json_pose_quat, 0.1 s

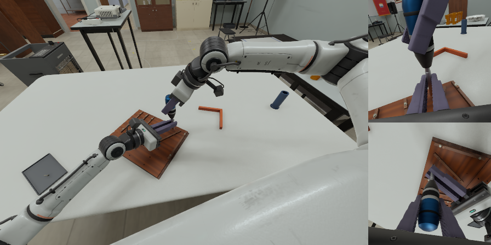R 503 -89 160, 37 41 -83, -75 67 -1, 37. L 496 -100 64, 40 -85 -34, -91 -42 -1, 10. Base. Head -20 50. Camera 142 -26 495, 60 -22 -77, -34 -94 0
{"right": {"position": [0.503, -0.089, 0.160], "rotation": [0.265, -0.392, 0.873, 0.115], "gripper": 0.037}, "left": {"position": [0.496, -0.100, 0.064], "rotation": [0.304, 0.689, -0.443, 0.487], "gripper": 0.010}, "base": [0.000, 0.000, 0.000], "head": [-0.348, 0.874]}

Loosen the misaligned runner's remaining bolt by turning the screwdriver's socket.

{"right": {"rotation": [0.263, -0.384, 0.878, 0.116], "gripper": 0.027}, "left": {"position": [0.498, -0.099, 0.064], "rotation": [0.305, 0.690, -0.440, 0.486], "gripper": 0.000}}
